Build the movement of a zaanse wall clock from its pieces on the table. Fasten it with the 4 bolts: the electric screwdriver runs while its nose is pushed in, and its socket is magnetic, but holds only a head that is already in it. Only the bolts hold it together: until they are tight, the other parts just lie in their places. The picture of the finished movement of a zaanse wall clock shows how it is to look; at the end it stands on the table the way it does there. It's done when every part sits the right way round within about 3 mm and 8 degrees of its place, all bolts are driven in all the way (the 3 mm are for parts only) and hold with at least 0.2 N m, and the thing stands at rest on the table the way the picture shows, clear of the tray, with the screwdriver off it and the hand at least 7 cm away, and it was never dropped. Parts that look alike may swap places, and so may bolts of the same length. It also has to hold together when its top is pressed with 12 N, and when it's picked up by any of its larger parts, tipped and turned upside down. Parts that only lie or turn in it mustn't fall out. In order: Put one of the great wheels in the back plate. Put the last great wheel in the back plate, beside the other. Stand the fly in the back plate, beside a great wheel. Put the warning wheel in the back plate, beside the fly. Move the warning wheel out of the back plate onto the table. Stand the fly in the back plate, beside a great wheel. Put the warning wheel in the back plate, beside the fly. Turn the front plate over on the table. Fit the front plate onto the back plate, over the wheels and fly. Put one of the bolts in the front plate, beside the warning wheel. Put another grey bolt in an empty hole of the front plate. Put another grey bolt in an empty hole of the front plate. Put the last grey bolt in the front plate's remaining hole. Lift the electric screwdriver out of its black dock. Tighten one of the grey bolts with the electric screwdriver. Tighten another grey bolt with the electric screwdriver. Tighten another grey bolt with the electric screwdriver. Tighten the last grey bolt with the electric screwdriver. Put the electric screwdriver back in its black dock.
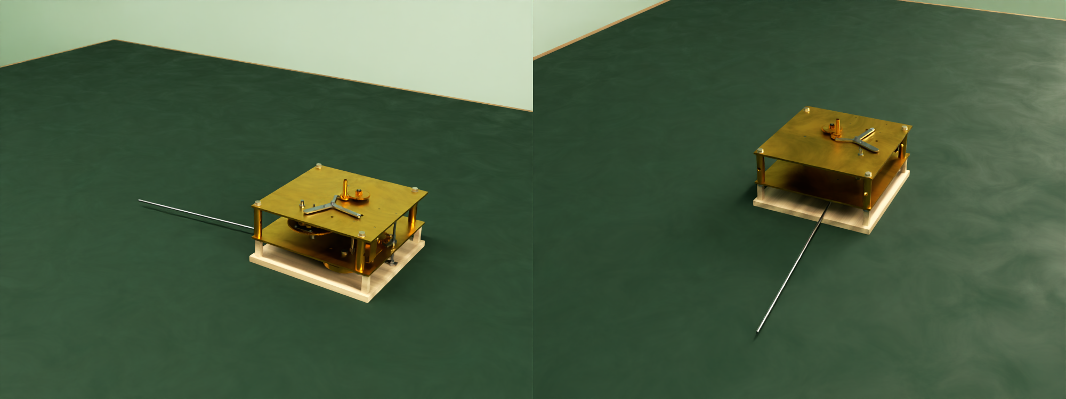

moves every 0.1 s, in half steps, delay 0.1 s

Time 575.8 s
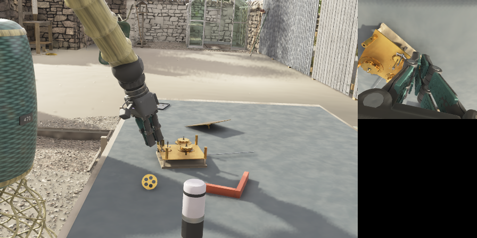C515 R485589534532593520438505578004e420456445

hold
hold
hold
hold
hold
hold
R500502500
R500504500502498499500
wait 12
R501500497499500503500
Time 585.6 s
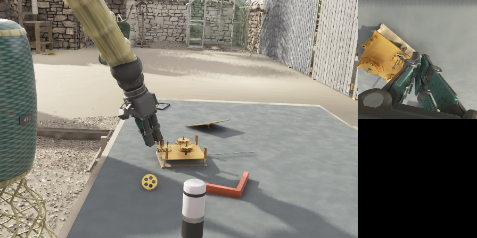C515 R484589534533592520439505579003e420455446

hold
R501500502498500501500
R500500500
hold
hold
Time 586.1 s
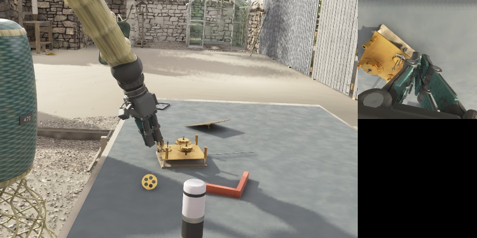C515 R484590533533593519439505579003e420455447

hold
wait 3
R501500502502498499500
R501502502502496499500
hold
hold
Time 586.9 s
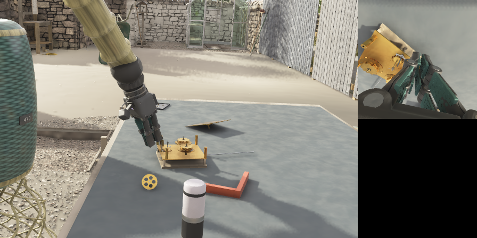C515 R484590533533592520437505578003e420455446

hold
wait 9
R504500501501502502500
R507498502499504503500
R504498501499504503500
hold
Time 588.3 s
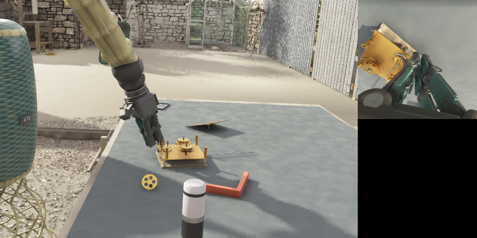C515 R485590533532593520438504579003e420456446

hold
hold
hold
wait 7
R501500502
R503502501498498501500
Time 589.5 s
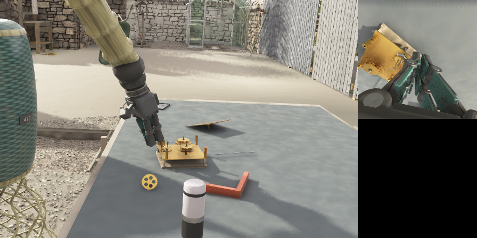C515 R485589533532593520439504579003e420456446

hold
hold
R500502500501500502500
hold
hold
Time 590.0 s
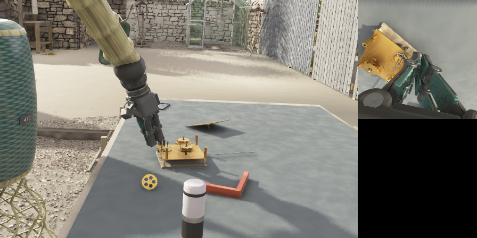C515 R485590534531593519438504579003e421456445

hold
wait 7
R497500499
R495498498500502500500
hold
hold
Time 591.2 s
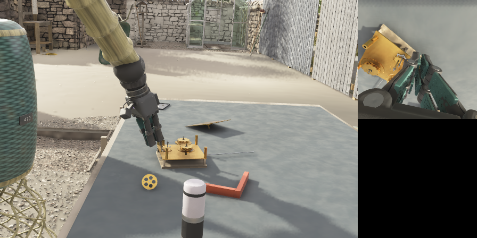C515 R485589533531593519439504579003e421456445

hold
hold
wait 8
R500500500502500499500
R500502500501498497500
R498502501501496497500e501502496
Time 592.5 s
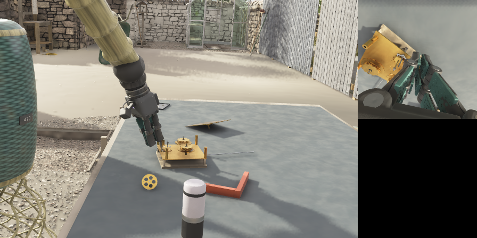C515 R485589533531593520439503579003e420456445

hold
R500502500
hold
hold
hold
hold
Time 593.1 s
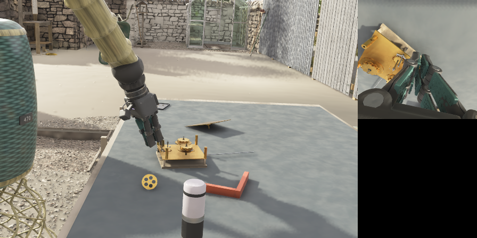C515 R485590533532592521438504578003e420456444

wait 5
R500500500
R502498499498498501500
R503498497498496501500
hold
hold
hold
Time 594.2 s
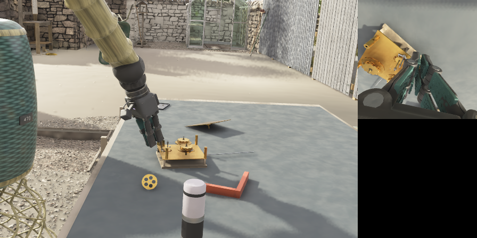C515 R485590533531593521436504577003e421457443

hold
hold
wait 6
R501500502500502500500
R499500503500504500500
R498502501501506502500
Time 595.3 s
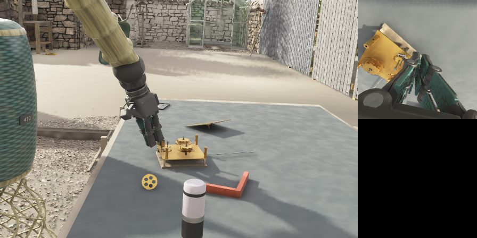C515 R485589533531593521437504578003e421457443

R498502501
R500502500500502500500
hold
hold
hold
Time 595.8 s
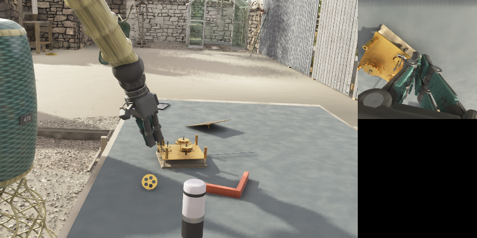C515 R485590533532593520439504579003e420456445

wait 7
R501500502498498501500
R502498506496496501500
R502498506497496499500
hold
hold
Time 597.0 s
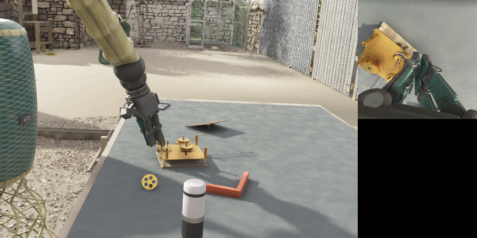C515 R485589534531593519437505578003e421456445

hold
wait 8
R500500500
R499502498502498499500
R499504498504498499500
hold
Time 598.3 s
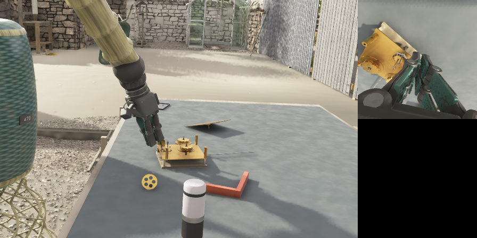C515 R485590534532593520437505577003e421456445

hold
hold
hold
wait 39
R500500500
R500502500501498502500
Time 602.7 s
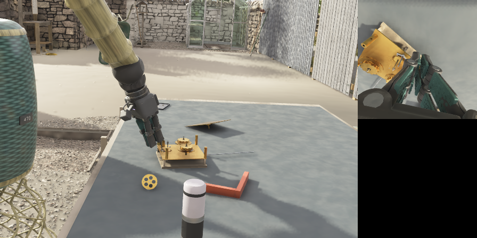C515 R485590533532592521437504577003e421456444

R501502497503494501500e504518475
R503502497502492499500
R503502497500490500500
R502502499500488500500
R501502497500488500500
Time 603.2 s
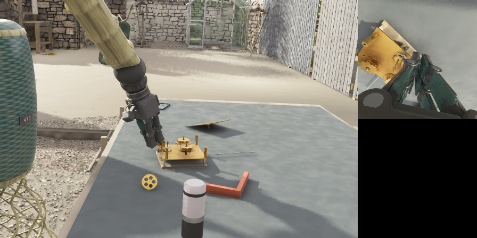C515 R486590533530592524431503573004e421460440

R501502497500490500500
hold
hold
hold
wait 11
R501500502496498499500
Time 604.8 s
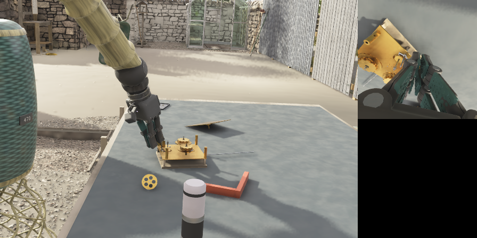C515 R486590532529592527427503569003e422463435

R501500504491498499500
hold
R501500502
hold
hold
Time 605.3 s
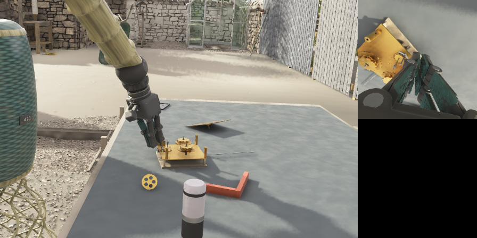C515 R486590533529593523427506568003e422461438

R500500500498500501500
hold
hold
hold
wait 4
R500500500500500500503
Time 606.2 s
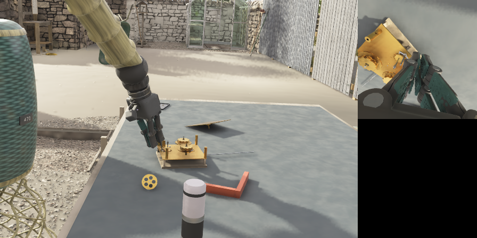C515 R486590533528593523427506568003e422461438

hold
hold
hold
hold
hold
hold
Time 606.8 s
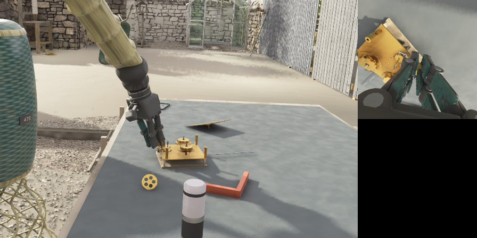C515 R486590533528593523427506568008e422461438

hold
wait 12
R500498500e500504494
R498494501500500500503
R498488501
R498482501500500500514
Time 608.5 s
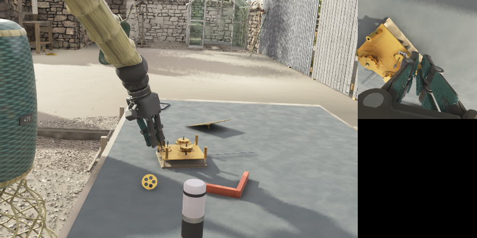C515 R486589533528593523427506568011e422461437

R500474500
R503470501499500503514
R507470508496502506500
R514480516490506514515
R520490527484508522500e544518535
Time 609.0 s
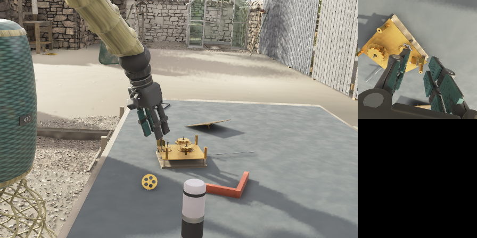C515 R487582534526594520427505569044e420461436

R526500533480510528512
R530510538476512534500
R530512543472514535507
R528514537474512530500
R523510528481510524500
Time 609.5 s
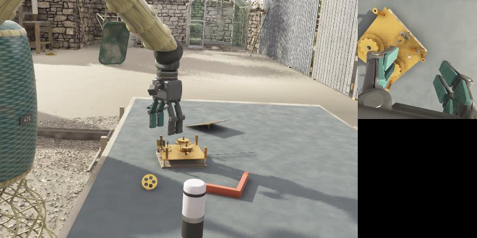C515 R494583543498600498435500576076e436466454

R515506518486508515504e534524550
R508504512491504510500
hold
hold
hold
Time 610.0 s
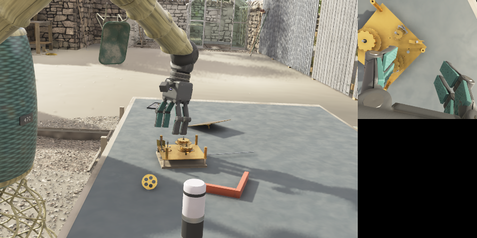C515 R497584547486598489438500579080e444471466

hold
hold
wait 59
R498500501500500500503
R496500499
R490498497500500500492
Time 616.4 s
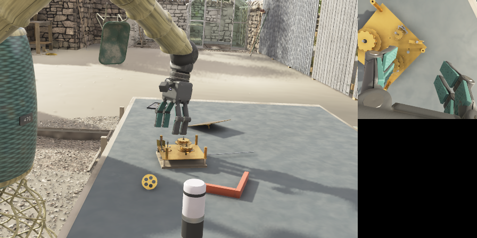C515 R497584547486598489438500579083e444471466

R481498494501500497500
R474498492501500497487
R469496490501500497500
R465496491501500497482
R463496490502500499500
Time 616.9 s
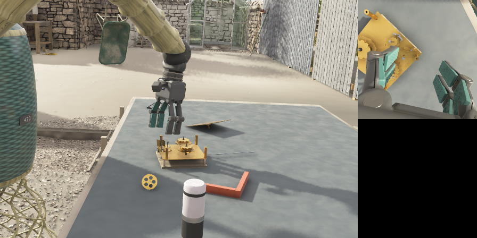C515 R490584545489599490438501579065e439467463

R464496489504500499497e483488474
R469500490
R474502492501500497500
R480504496
R486504496
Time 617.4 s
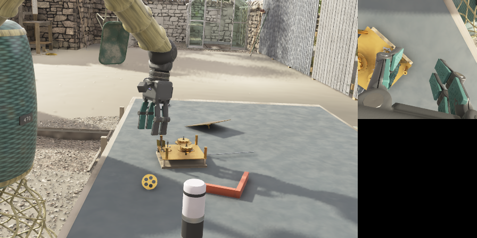C515 R482584543491599492438500579062e435464459

R495506498
R499504498500500500503
R500502500
R500500500500500500496
hold
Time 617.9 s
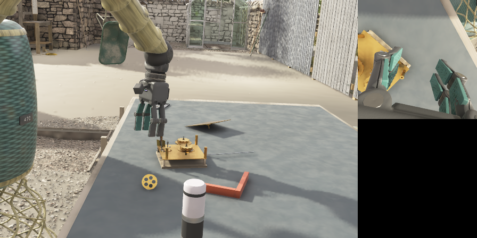C515 R480585542491599492438501579065e435463459

hold
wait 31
R500502500
hold
hold
hold
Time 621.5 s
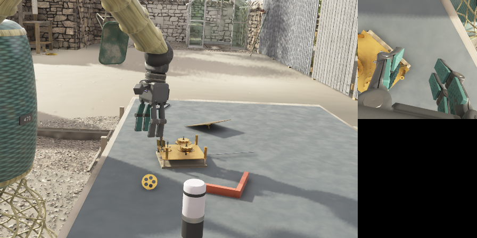C515 R481585542491599492438501579060e435463459

hold
hold
hold
hold
hold
hold
hold
hold
hold
hold
R500502500
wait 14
R500502500
hold
hold
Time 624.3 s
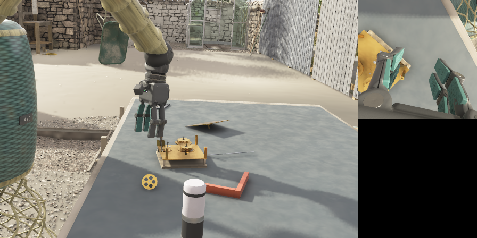C515 R481586542491599492438501579060e435463459

hold
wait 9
R499502498500498500500
R499502496
hold
hold
